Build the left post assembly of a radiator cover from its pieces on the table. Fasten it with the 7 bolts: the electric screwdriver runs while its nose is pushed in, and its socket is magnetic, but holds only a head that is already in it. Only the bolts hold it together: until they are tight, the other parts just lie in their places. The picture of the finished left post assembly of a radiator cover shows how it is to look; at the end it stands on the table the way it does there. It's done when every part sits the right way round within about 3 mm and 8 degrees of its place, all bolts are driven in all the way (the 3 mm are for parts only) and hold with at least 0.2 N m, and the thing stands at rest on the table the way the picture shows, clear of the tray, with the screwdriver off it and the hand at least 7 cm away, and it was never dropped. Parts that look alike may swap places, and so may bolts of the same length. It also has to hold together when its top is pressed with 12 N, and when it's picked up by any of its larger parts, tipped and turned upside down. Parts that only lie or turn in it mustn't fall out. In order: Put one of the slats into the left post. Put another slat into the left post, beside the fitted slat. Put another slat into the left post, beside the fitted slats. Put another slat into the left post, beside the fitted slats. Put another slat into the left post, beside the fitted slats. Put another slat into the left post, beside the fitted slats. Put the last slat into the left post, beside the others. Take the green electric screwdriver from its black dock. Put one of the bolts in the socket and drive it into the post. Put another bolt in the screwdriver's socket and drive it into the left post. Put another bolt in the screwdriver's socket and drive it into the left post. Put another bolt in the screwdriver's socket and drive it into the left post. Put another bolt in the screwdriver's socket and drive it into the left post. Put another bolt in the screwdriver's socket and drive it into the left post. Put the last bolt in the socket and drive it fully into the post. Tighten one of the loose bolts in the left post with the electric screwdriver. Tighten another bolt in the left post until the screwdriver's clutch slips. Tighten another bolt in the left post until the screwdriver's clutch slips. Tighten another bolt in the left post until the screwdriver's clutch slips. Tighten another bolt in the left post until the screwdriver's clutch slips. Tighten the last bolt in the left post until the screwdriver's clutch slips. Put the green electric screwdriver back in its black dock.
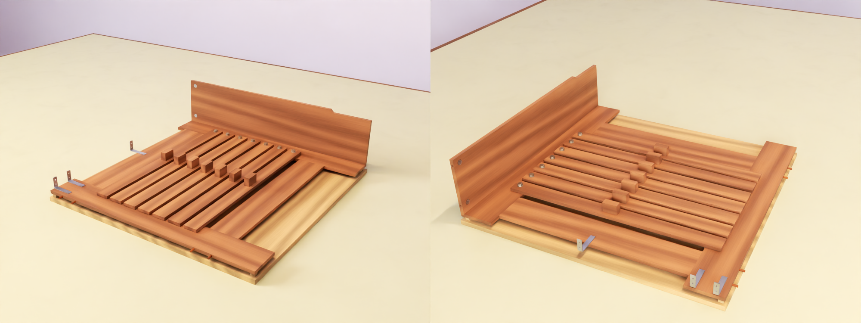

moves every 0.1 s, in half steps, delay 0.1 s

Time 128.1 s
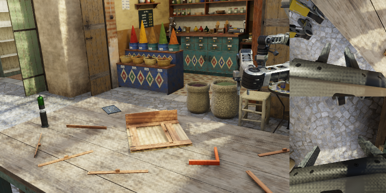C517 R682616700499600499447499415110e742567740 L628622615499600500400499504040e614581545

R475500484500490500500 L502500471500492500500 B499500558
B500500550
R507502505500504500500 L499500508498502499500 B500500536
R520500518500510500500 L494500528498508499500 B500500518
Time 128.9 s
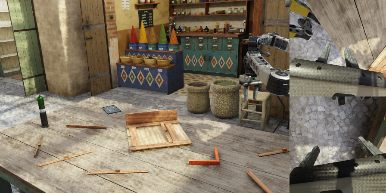C517 R666616690500600499464499407110e717567741 L629622596499600500401499485040e630581525

R504500502 L500500504500502500500
hold
L500500500
hold
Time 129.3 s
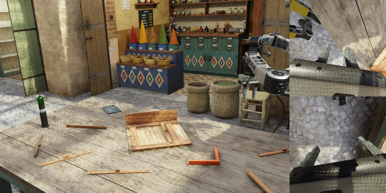C517 R668616691500600499463499407110e719567741 L629622598499600500401499487040e629581527

hold
hold
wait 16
L492502494500498500500
L478506481500494500500
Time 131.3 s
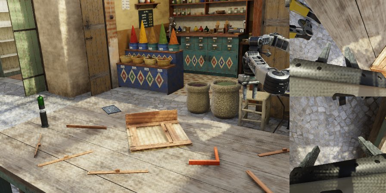C517 R668616691500600499463499407110e719567741 L629622598499600500401499487040e629581527

L462510464502492501500
L450512451502488501500
L441514443502486501500
L435514437502484501500
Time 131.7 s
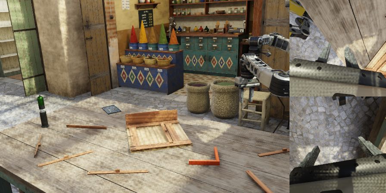C517 R668616691500600499463499407110e719567741 L620624589499600501402499479040e636582518

L430516437502482501500
L428520438502482501500
L426520437502484501500
L429518435502484501500
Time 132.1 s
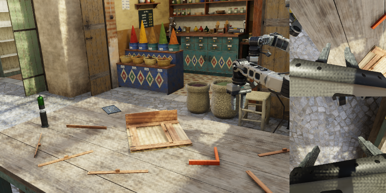C517 R668616691500600499463499407110e719567742 L606628577499600502405500468040e640582513

L431516431501482503500
L431516427501482503500
L437516423501480503500
L443516419501480503500
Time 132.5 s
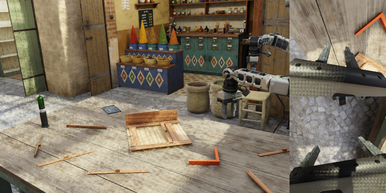C517 R668616691500600499463499407110e719567742 L591632562498600503410500456040e643582510

L454518416503478504500
L464522414503474504500
L477526409503468504500
L487528407503460504500
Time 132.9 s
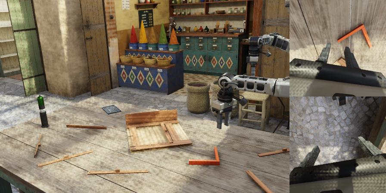C517 R668616691500600499463499407110e719567741 L580636543496600505419500441040e647583507

L498524403503454504500
L509518402504454506500
L522516404504456506500
L533518405502458505500
